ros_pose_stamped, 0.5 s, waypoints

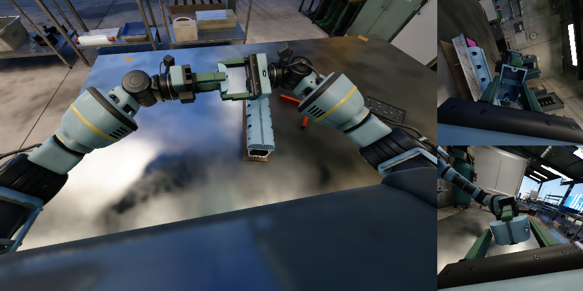R 562 -86 952, 0 100 2, 87 -1 50, 80. L 562 -75 952, -1 -100 0, -49 0 87, 43. Base. Camera 209 -11 1203, 51 -9 -85, -17 -99 0
right_pose: {position: {x: 0.5617, y: -0.0862, z: 0.9521}, orientation: {x: -0.352, y: -0.607, z: -0.616, w: 0.358}}
right_gripper: {position: 0.0804}
left_pose: {position: {x: 0.5621, y: -0.0754, z: 0.9515}, orientation: {x: 0.683, y: -0.183, z: 0.178, w: 0.685}}
left_gripper: {position: 0.0430}
base: {forward: 0.0000, left: 0.0000, turn_left: 0.000}

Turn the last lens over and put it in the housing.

right_pose: {position: {x: 0.5617, y: -0.0865, z: 0.9520}, orientation: {x: -0.352, y: -0.607, z: -0.616, w: 0.358}}
right_gripper: {position: 0.0662}
left_pose: {position: {x: 0.5621, y: -0.0754, z: 0.9516}, orientation: {x: 0.682, y: -0.183, z: 0.178, w: 0.685}}
left_gripper: {position: 0.0648}
base: {forward: 0.0000, left: 0.0001, turn_left: 0.000}
